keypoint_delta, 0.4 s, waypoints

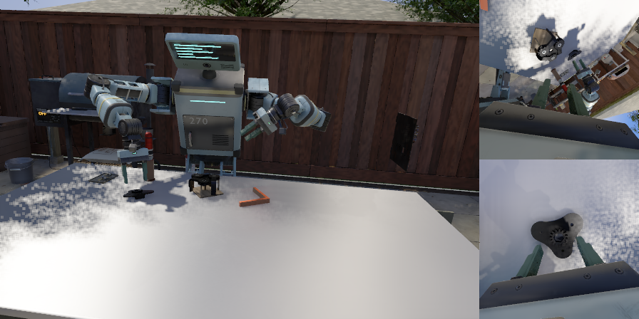R -400 451 1209, 11 98 -15, -84 0 -55, 66. L 37 263 1271, -78 62 1, -51 -63 -58, 34. Base. Camera 522, 1 28 96, 100 -5 0

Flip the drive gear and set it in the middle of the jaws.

R501505499496500498504500503 L500500500 B500500500
